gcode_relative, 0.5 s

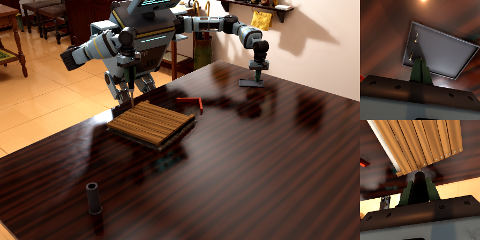R 475 -337 206, 1 0 -100, 17 -99 0, 29. L 584 472 15, 0 0 -100, -65 -76 0, 2. Base. Camera 1921 -1150 920, -69 53 -50, 61 79 0

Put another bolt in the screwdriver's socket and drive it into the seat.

T1 G91 G1 X-0.1 Y5.1 Z25.6 A0.0 B0.0 C0.0 S0.0
T2 G91 G1 X-2.6 Y-15.9 Z28.4 A-2.7 B-0.5 C-1.5 S3.3
